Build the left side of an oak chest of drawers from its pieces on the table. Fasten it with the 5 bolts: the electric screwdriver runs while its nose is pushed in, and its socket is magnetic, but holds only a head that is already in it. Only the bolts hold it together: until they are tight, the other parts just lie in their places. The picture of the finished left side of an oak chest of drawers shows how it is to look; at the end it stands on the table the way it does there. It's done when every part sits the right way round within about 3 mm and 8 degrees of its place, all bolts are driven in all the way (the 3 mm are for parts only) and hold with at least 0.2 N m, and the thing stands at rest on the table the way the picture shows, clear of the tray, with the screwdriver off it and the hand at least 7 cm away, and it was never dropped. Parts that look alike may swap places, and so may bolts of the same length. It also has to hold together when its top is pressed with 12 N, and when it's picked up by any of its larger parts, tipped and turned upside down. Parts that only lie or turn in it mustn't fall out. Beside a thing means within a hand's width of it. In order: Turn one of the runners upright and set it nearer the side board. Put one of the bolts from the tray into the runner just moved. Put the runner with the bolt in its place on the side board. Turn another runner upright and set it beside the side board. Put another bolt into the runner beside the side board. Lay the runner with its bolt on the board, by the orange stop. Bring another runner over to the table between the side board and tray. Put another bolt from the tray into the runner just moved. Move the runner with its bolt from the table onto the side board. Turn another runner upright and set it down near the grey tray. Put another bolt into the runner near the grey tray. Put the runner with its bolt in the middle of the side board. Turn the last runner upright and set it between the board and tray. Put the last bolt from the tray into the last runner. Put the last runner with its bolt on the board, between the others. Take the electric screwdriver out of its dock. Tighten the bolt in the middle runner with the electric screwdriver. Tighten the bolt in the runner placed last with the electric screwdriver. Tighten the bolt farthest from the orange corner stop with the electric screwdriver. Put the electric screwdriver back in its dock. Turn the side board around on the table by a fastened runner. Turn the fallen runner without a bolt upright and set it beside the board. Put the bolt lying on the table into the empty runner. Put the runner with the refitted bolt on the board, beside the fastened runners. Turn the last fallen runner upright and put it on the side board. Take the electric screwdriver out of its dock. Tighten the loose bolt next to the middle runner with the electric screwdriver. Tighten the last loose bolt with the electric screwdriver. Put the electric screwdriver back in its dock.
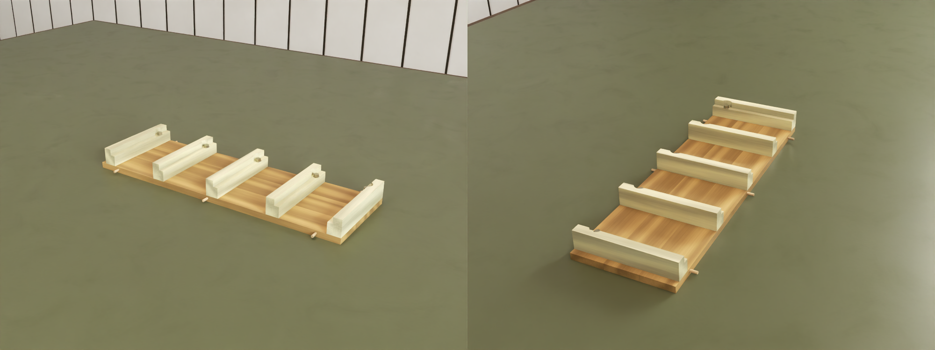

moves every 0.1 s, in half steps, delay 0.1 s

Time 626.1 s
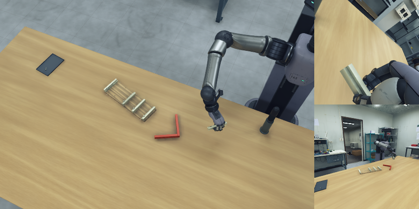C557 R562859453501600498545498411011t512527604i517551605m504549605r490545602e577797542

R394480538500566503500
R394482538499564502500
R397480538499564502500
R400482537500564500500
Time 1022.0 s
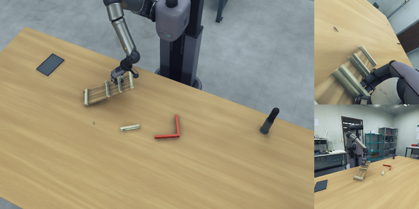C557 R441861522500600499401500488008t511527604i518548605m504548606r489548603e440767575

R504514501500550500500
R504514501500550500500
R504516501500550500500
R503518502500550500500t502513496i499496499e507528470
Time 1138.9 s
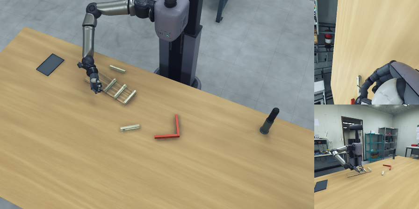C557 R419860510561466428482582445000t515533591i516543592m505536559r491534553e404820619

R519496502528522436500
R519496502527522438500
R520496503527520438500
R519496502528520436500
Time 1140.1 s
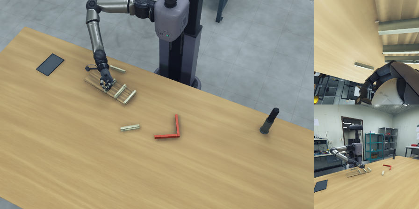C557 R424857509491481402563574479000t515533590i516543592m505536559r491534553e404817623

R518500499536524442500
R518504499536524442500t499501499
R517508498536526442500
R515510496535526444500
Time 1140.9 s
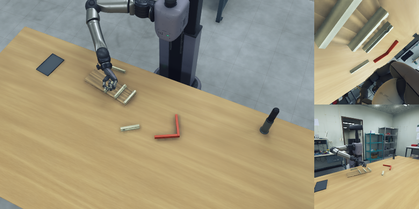C557 R426862507467536413593529476000t514533590i516543592m505536559r491534553e404814619

R507518498527518470500
R505518496524514478500
R504516498519512482500
R503510500
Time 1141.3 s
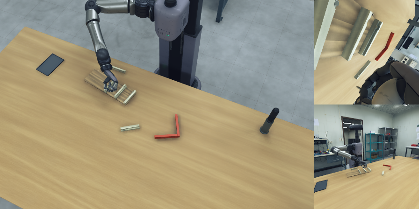C557 R426865507466552421594519472000t515533590i516543592m505536559r491534553e404813615

R503506500506504495500
hold
hold
hold
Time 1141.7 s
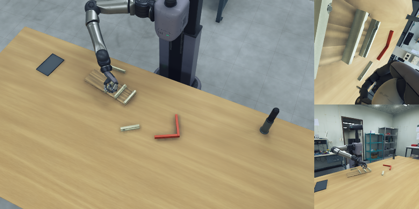C557 R426866507466556424594517470000t515533590i516543592m505536559r491534553e404813615

hold
hold
B497498500
B488494500
B475488500
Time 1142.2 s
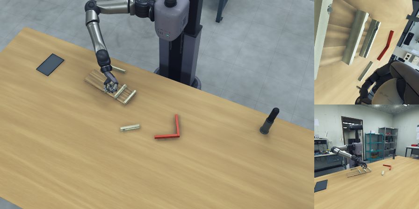C557 R426867510466556425594517470000t515533590i516543592m505536559r491534553e404813617

B464482500
B455477499
B448474499
Rt500501500 B445472499
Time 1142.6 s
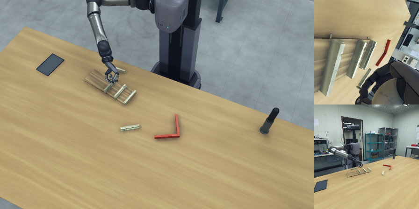C557 R426866530466556424594517470000t515533590i516543592m505536559r491534553e404813638

B445472500
B447474500
B452477499
B460480499
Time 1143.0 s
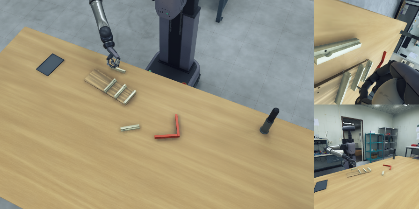C557 R427866559466556424594517470000t515533590i516543592m505536559r491534553e404813663

B470485500
B482491500
hold
hold
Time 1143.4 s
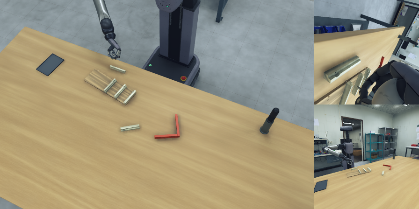C557 R427866566466556424594517470000t515533590i516543592m505536559r491534553e404813673

hold
hold
hold
hold
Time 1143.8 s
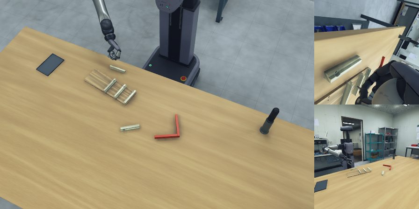C557 R426866566466556424594517470000t515533590i516543592m505536559r491534553e404813673

hold
hold
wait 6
R503504500
R501512498
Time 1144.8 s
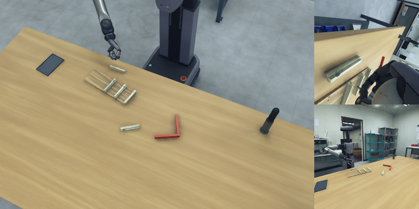C557 R426866565466556424594517470000t515533590i516543592m505536559r491534553e404813673

R501524498
R501532498
R503532500
R503528500
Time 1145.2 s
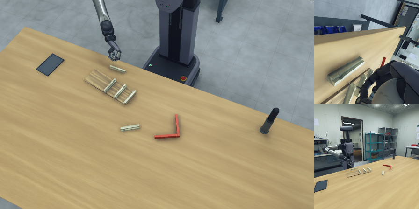C557 R426870565466556425594517470000t515533590i516543592m505536559r491534553e405815672

R504520501
R503512500
hold
hold
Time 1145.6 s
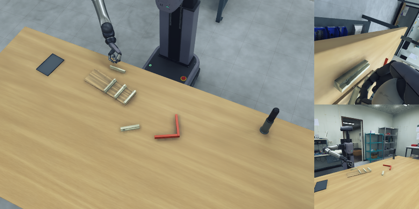C557 R427874565466556424594517470000t515533590i516543592m505536559r491534553e405816671

hold
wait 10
R502500501498500499500
R504508505491500496500
R506516509482500494500
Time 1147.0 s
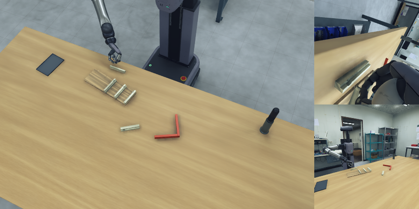C557 R427874565466555424594515469000t515533590i516543592m505536559r491534553e405816671

R506522509476500492500
R504522505472500491500
R500522503474500491500
R500518500479500492500
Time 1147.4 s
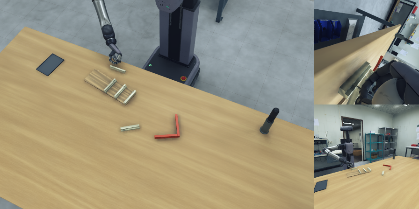C557 R427877566468546417594506468000t515533590i516543592m505536559r491534553e405820673

R500512500484500495500
R501508498490500497500
hold
R502502497
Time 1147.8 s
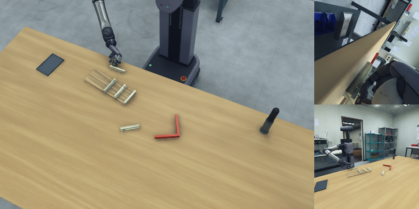C557 R426879566470540414595502467000t515533590i516543592m505536559r491534553e405821673

R502502497
R501502496
hold
hold
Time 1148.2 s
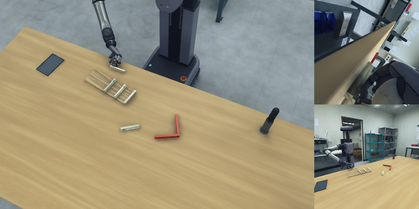C557 R426880566470540414595502468000t515533590i516543592m505536559r491534553e405821672

hold
hold
hold
hold
hold
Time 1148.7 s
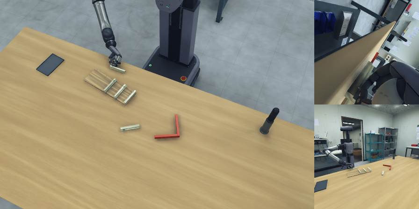C557 R426880566470540414595502468000t515533590i516543592m505536559r491534553e405821672

hold
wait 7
R503496502498500499500
R503494502496500499500
R503490502494500498500
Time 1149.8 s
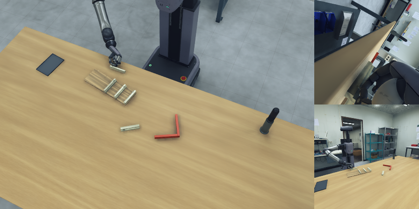C557 R426879566470539413595501467000t515533590i516543592m505536559r491534553e405821672

R503490500491500498500
R501490498491500498500
R501494496491500498500
R499496494491500498500
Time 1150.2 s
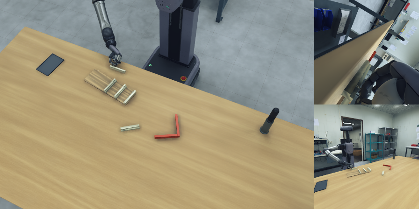C557 R426878566470536412595499467000t515533590i516543592m505536559r491534553e405821673

R501500496
R500502497496500499500
hold
hold
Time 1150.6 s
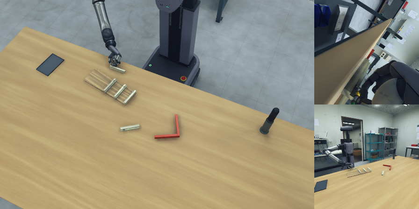C557 R426878565470533411595497467000t515533590i516543592m505536559r491534553e405822672

hold
R503500500
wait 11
R500500500
R500502500
R498506499
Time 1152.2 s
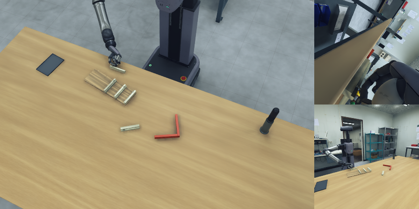C557 R426878565470533410595497467000t515533590i516543592m505536559r491534553e405822672

hold
hold
hold
hold
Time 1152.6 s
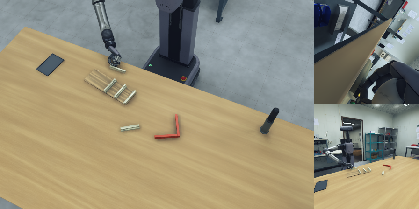C557 R426879565470533410595497468000t515533590i516543592m505536559r491534553e405822671

hold
hold
hold
hold
hold
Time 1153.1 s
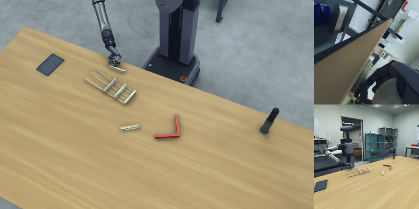C557 R426879565470533410595497468000t515533590i516543592m505536559r491534553e405822671

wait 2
R503500500
hold
R503502500
Rt501500500i500499500
Rt500498500i500502500
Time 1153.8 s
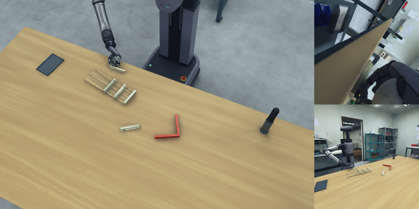C557 R426879565470533410595497467000t515533590i516543592m505536559r491534553e405823671

Rt500497500i500503500
Rt499495500i499506500
Rt500497500i499506500m500500502r500500501
Rt500499500r500500502
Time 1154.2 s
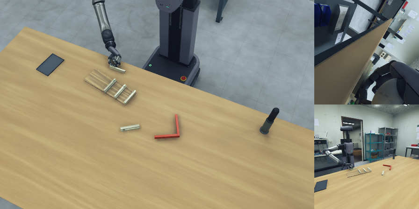C557 R426880565470533410595497467001t515529590i515548592m505536559r491534553e405823671

hold
R503494500m500500502r500500502
R502486501503500500500
R502480501510500503500
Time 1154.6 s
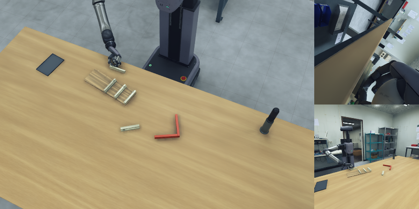C557 R426879565470533410595497468002t515529590i515550592m505536562r491534555e405822671

R503478502522500507500
R506476502532500511500
R509476502538500513500
R507478500538500513500
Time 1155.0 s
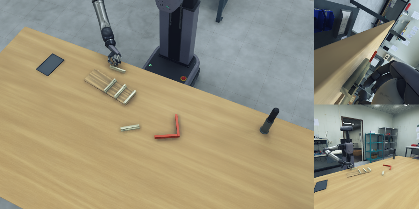C557 R426876565469543415595504468002t515529590i515550592m505536562r491534555e405818672

R506482502533500512500
R506486502526500509500e502462481
hold
hold
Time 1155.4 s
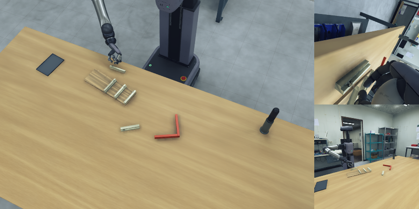C557 R427874565466555424594516469002t515529590i515550592m505536562r491534555e405812670

hold
hold
hold
hold
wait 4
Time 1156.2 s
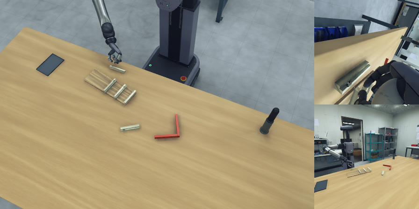C557 R427874565466556425594517470002t515529590i515550592m505536562r491534555e405812669

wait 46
Rt499495505i499508504m500501504r500500501
Rt499477513i498525508m499511521r500499511
Rt499455508i499545503m498540534r498520535
Rt498450497i501545497m498566525r498553540
Rt499464489i502531492m499564507r498576518
